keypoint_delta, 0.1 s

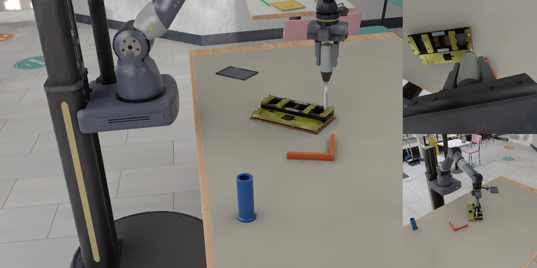R 337 552 1546, 0 100 0, 89 0 -46, 38. Base. Camera 763, -4 44 90, 100 8 0

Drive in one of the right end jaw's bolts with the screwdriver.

R501501499532499484465499519 B500500500
